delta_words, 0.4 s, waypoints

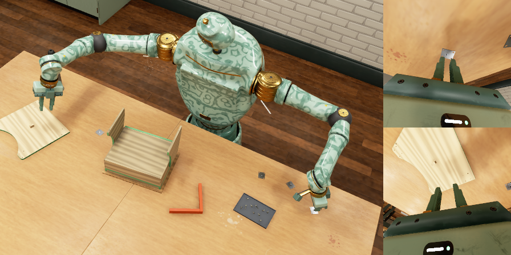R -509 1302 1208, -21 96 -21, 88 27 40, 29. L 624 1409 848, 28 96 2, -7 0 100, 14. Camera 1442, 6 75 66, 100 -8 0

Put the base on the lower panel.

R left 48 down 33 away 1 tipnear 12 cw 40 tipright 7 L right 0
